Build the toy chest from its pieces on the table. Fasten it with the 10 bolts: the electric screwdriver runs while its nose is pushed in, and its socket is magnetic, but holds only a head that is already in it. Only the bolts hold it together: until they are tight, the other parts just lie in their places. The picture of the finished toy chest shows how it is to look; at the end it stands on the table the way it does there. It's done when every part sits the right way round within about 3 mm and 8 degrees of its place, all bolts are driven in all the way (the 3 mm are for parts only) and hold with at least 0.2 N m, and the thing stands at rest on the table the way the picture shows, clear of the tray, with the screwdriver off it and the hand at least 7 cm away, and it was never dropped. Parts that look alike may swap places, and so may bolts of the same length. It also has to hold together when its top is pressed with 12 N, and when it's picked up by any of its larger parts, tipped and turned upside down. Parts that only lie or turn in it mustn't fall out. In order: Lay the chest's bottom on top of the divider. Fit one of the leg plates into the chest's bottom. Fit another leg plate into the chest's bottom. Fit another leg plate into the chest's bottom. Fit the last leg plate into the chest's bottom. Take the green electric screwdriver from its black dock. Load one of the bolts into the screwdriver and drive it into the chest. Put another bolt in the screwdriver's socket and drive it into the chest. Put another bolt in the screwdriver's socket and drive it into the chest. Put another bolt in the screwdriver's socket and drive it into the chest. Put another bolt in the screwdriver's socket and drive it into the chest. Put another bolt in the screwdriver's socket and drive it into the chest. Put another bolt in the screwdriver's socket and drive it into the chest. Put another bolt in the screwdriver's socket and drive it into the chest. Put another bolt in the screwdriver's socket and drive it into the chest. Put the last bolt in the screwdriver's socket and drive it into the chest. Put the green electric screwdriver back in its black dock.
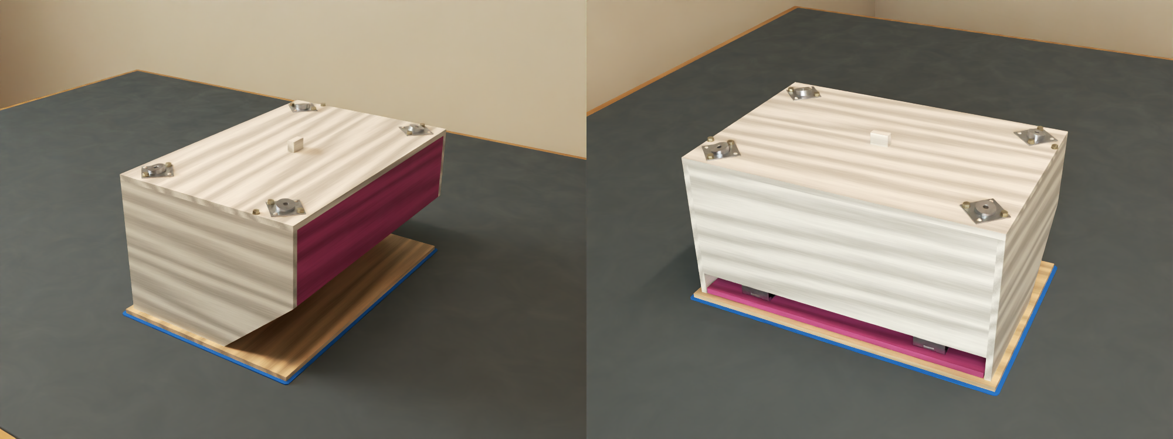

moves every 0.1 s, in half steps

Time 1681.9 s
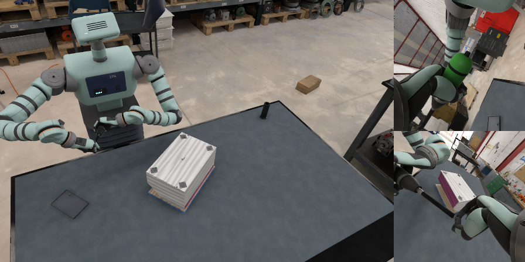C543 R403711439501598521600498506000t515535590i516545591m506538552e314691451 L395722478444577468581558499000t512466603i517461604m504463601e482741534

hold
hold
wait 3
R500496502498498496500
R500496502498498492500
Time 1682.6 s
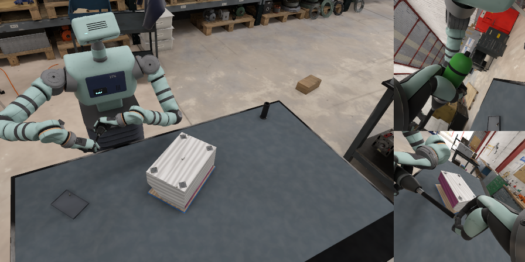C543 R403711439502598520600497506000t515535590i516545591m506538552e314691451 L395722478444577468581558499000t512466603i517461604m504463601e482741534

R498498504500500492500
R498496504500500492500
R500496504500500494500
R502496504500500494500t500505497
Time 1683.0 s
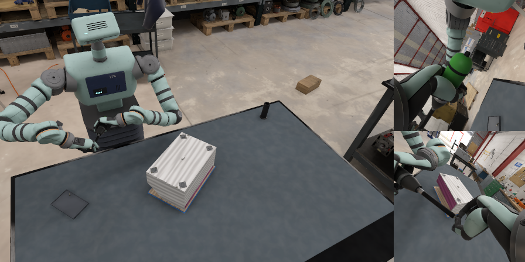C543 R403711439507598520599492507000t515535590i516545591m506538552e312693452 L395722478444577468581558499000t512466603i517461604m504463601e482741534

R502496504500500500500
R502498504500500508500
R502498504500500512500
R500496504500500512500
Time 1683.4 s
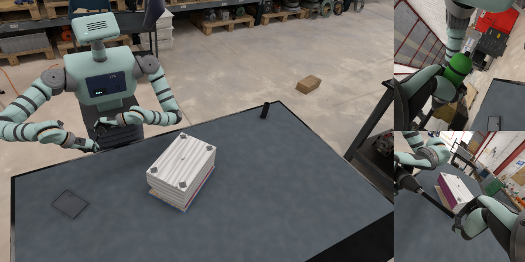C543 R403712439504598520600495506000t515535590i516545591m506538552e313692451 L395722478445577468581558499000t512466603i517461603m504463601e482741534

R500496504500502510500
R500496502498502512500
R500496502498500512500
R502496502500500510500
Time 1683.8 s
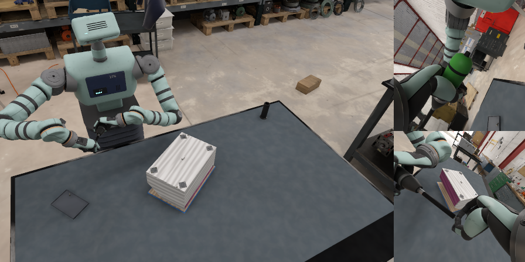C543 R403712439495598520600504506000t515535590i516545591m506538552e315689450 L395722478444577468581558499000t512466603i517461603m504463601e482741534

R504496504500500502500
R502496504500500492500
R498496504500500488500
R496496502500500490500
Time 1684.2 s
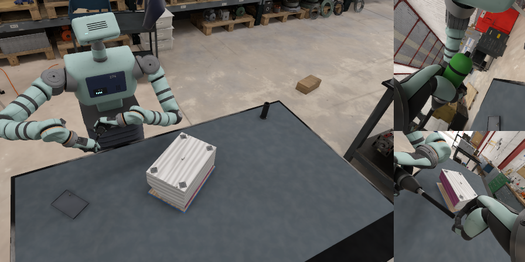C543 R403711439498598520600500506000t515535590i516545591m506538552e315690451 L395722478444577468581558499000t512466603i517461603m504463601e482741534

R498498502500500494500
hold
hold
hold
hold
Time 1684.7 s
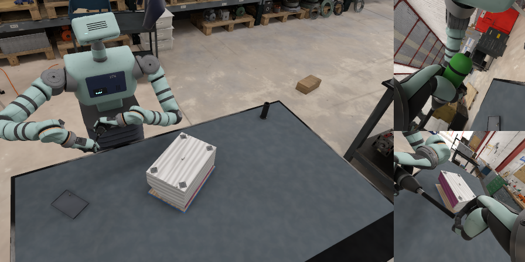C543 R403711439501598520600498506000t515535590i516545591m506538552e314691451 L395722478444577468581558499000t512466603i517461603m504463601e482741534

hold
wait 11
Ri501496498
Rt500502499i500498499
Rt500499500i500501500
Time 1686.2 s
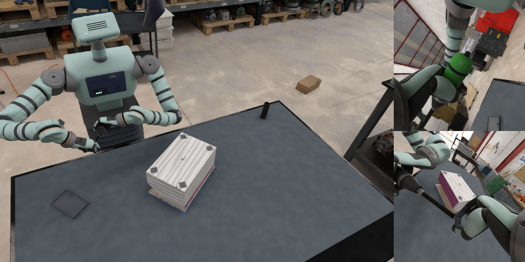C543 R403711439501598520600498506000t515534590i516545591m506538552e314691451 L395722478444577468581558499000t512466603i517461603m504463601e482741534

hold
Rt500498500i500502500
Rt500495500i499504500m500499502
Rt500494500i499506500m500499505
Rm500498506
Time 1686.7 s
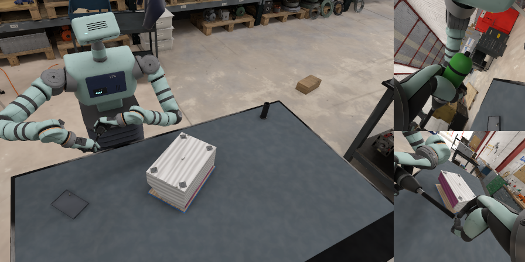C543 R403711439501598520600498506000t515530590i515549591m506537554e314691451 L395722478444577468581558499000t512466603i517461603m504463601e482741534

Rm500499506
Rm500500505
hold
hold
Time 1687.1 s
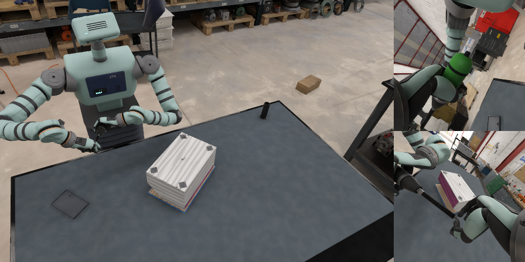C543 R403711439501598520600498506004t515528590i515552591m506536561e314691451 L395722478444577468581558499000t512466603i517461603m504463601e482741534

Rm500500501
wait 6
L500496506t506481492
L502496510
L502496516
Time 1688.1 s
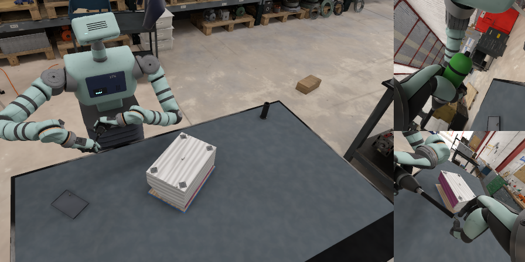C543 R403711439501598520600498506004t515528590i515552591m506536562e314691451 L395723478444577468581558499000t512466603i517461603m504463601e482741535

L502498520
L512494518504498504500
L522488510510494508500
L538480495516490512500e514500516
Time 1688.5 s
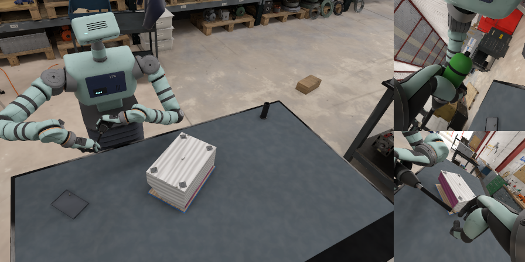C543 R403711439501598520600498506004t515528590i515552591m506536562e314691451 L398722481443576469579561503000t512466603i517461604m504463601e484742538

L554472481522486516500
L567466467528480521500
L575462454533478525500
L577458448535476527500
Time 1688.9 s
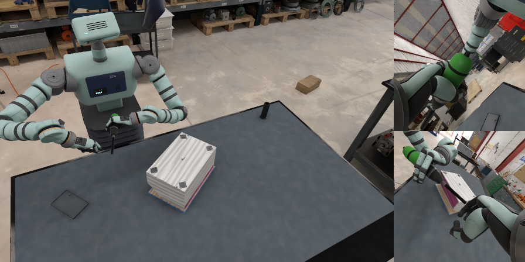C543 R403711439501598520600498506004t515528590i515552591m506536562e314691451 L412715474435572477567569527000t512466603i517461603m504463601e490739541

L579454446537476525500
L581454446537476525500
L583452448535474527500e524474493
L583454448535474527500
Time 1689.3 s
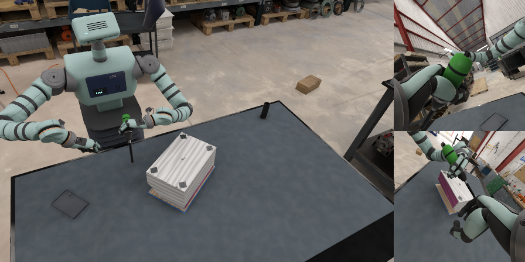C543 R403711439501598520600498506004t515528590i515552591m506536562e314691451 L429705461424563483545569557000t512466603i517461603m504463601e496733540

L579458446535476525500
L577460446535476525500
L577462448535474525500
L579470448535474525500
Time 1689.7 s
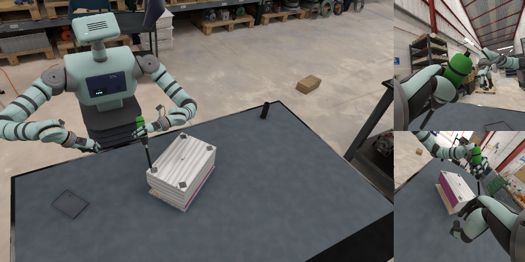C543 R403711439501598520600498506004t515528590i515552591m506536562e314691451 L447697449415551485519557580000t512466603i517461603m504463601e502724538

L581480446535474525500
L583490444535474525500
L583496444535474525500
L583500446535474525500
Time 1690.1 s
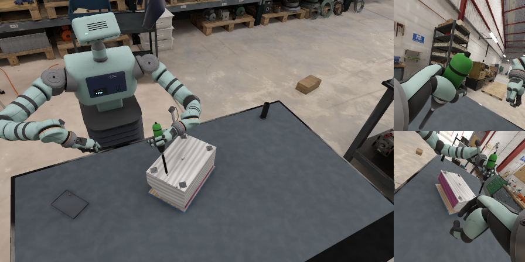C543 R403711439501598520600498506004t515528590i515552591m506536562e313691451 L463694438410539481497537593000t512466603i517461603m504463601e505717535

L581502446537474525500
L579504448535476523500
L575510452530478519500
L559518463524480515500
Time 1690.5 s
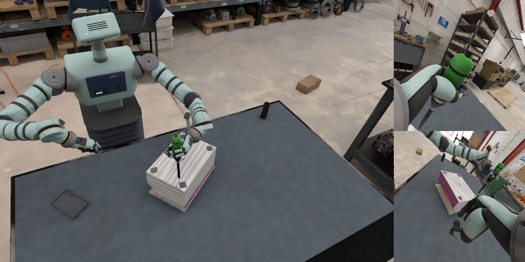C543 R403711439501598520600498506004t515528590i515552591m506536562e313691451 L481695425407526475476509597000t512466603i517461603m504463601e505709529

L541524473518484512500
L522524488512490506500
L510520496506496502500
L502514500504498500500
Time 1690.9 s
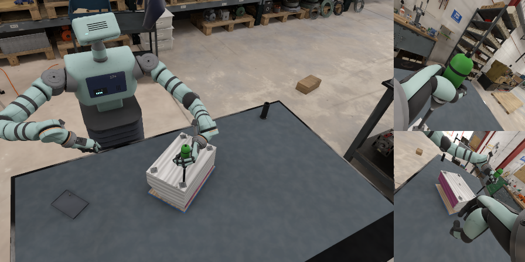C543 R403711439501598520600498506004t515528590i515552591m506536562e313691451 L490701419407521469467495594000t512466603i517461603m504463601e504707527

L498508502
hold
hold
hold
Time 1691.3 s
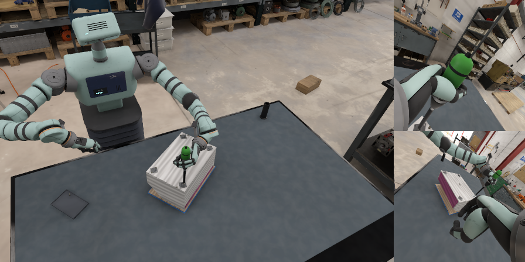C543 R403711439501598520600498506004t515528590i515552591m506536562e313691451 L490703419407521469467494594000t512466603i517461603m504463601e504708527

hold
hold
hold
hold
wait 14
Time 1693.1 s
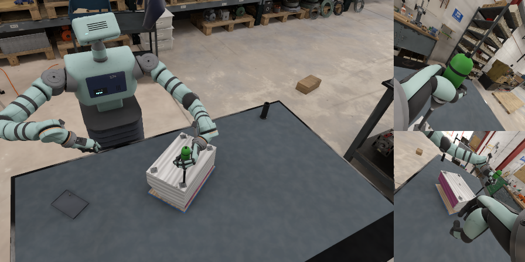C543 R403711439501598520600498506004t515528590i515552591m506536562e313691451 L490703419407522469467494594000t512466603i517461603m504463601e504708527

hold
hold
hold
hold
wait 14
